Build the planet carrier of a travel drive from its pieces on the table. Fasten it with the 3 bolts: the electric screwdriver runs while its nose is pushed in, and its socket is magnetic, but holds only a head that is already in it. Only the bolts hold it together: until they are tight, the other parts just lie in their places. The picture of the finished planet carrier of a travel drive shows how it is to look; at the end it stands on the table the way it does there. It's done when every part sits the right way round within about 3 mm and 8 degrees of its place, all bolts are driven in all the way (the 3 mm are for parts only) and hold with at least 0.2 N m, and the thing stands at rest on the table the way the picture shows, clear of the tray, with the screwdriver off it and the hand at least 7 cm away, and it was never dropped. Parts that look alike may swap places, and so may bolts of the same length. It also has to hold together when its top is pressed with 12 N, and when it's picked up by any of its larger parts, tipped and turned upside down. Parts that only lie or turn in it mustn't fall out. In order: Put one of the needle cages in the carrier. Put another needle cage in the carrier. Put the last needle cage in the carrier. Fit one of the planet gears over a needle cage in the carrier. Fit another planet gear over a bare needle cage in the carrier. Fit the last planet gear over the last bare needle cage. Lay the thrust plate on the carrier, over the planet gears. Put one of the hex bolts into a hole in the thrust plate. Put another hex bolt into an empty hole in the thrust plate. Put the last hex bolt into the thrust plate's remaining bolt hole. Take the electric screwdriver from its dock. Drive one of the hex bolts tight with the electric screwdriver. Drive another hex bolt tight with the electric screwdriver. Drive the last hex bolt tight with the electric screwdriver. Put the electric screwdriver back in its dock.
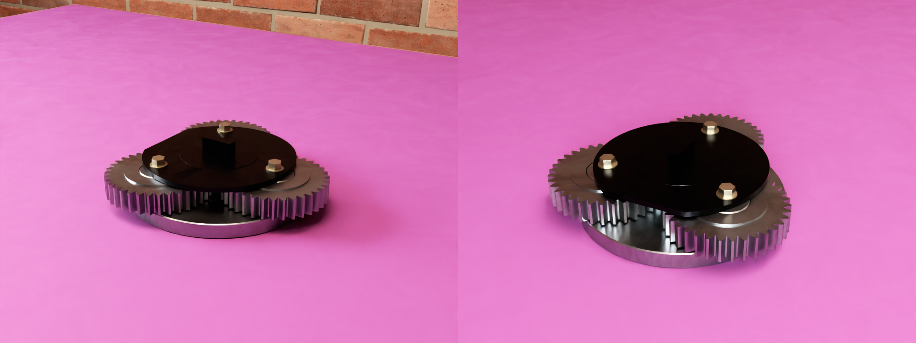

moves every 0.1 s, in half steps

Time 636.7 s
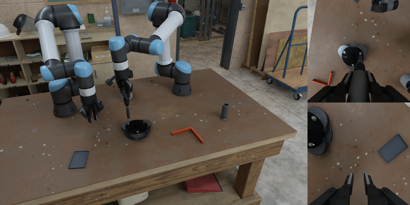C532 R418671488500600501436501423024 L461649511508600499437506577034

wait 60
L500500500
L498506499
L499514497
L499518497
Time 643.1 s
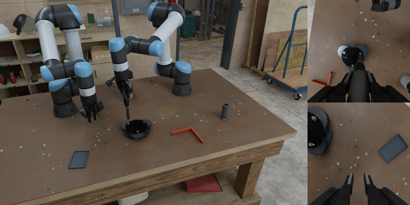C532 R418671488500600501436501423024 L460651510508600499437506577034

L499516497
L498514499
L498510499
L498508499
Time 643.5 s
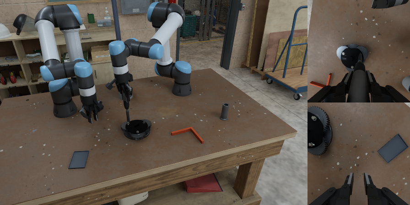C532 R418671488500600501436501423024 L460654510508600499437506577034

L500508500
L502508501
hold
L500500500
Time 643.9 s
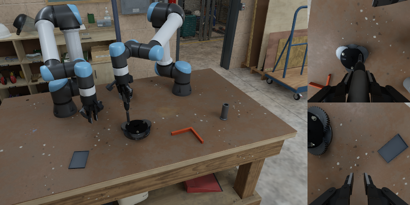C532 R418671488500600501436501423024 L460656510508600499437506577034

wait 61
L500500500
L500502500
L500504500
L500504500
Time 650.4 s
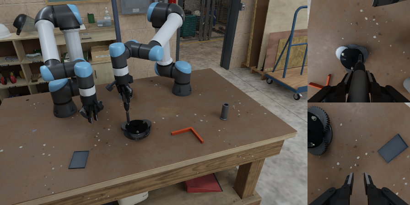C532 R418671488500600501436501423024 L460656510508600499437506577034

hold
hold
hold
L500502500
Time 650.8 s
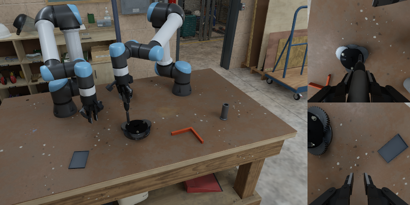C532 R418671488500600501436501423024 L460656510508600499437506577034

hold
hold
hold
L498502499
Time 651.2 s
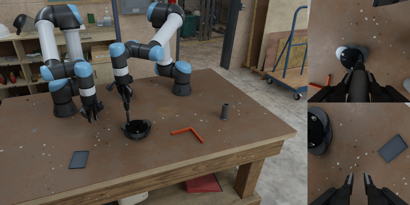C532 R418671488500600501436501423024 L460656510508600499437506577034

hold
hold
L498500499
L498500499500500500500
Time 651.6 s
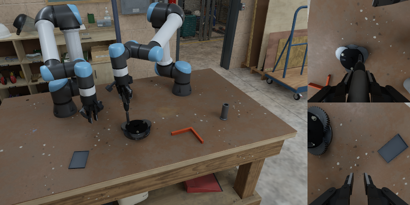C532 R418671488500600501436501423024 L460657510508600500437505577034

hold
L500502500
hold
hold
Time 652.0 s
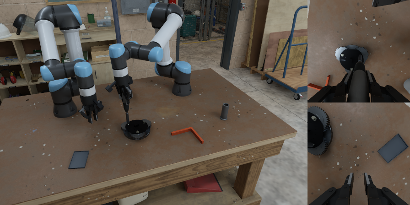C532 R418671488500600501436501423024 L460657510508600499437505577034

hold
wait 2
L500500500
L500502500
L500502500501500498500
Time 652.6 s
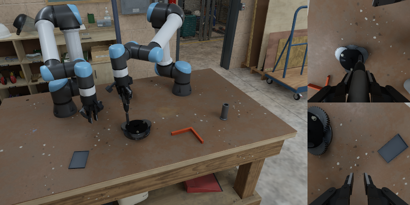C532 R418671488500600501436501423024 L460658510508600500437505577034

hold
L502502501
hold
hold
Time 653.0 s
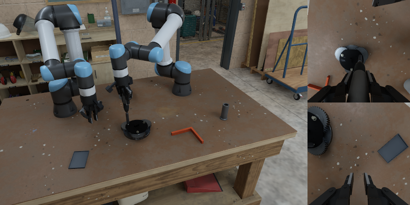C532 R418671488500600501436501423024 L460658510507600499437505577034

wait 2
L500504500
hold
L502502501
hold
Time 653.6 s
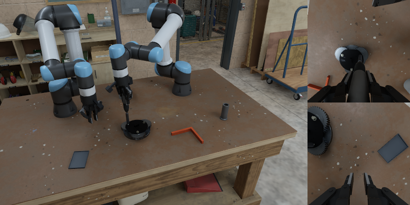C532 R418671488500600501436501423024 L460658510507600499437505577034

hold
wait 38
L500504500
L500508500
L501510503
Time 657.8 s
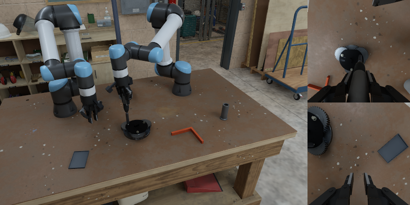C532 R418671488500600501436501423024 L460658510508600500437505577034

L501510503
L501510503
hold
L502510501
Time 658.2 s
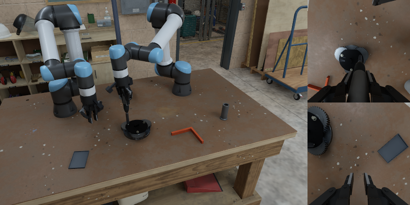C532 R418671488500600501436501423024 L460659510508600499437506577034

L502512501
hold
hold
L501512503
